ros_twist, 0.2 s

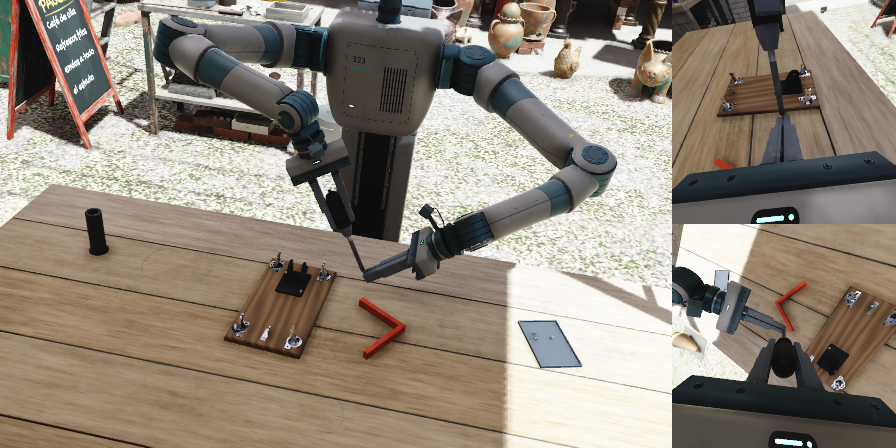R 598 -3 236, 1 43 -90, 30 -86 -41, 33. L 597 75 97, 0 -78 -62, -100 0 0, 2. Base. Camera 1760 149 982, -83 -12 -54, -19 98 8

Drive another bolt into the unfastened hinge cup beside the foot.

right_twist: {linear: {x: -0.003, y: -0.003, z: 0.001}, angular: {x: 0.01, y: -0.50, z: 1.05}}
right_gripper: {position: 0.023}
left_twist: {linear: {x: 0.000, y: 0.000, z: 0.000}, angular: {x: 0.00, y: 0.00, z: 0.00}}
left_gripper: {position: 0.000}
cmd_vel: {linear: {x: 0.000, y: 0.000}, angular: {z: 0.00}}
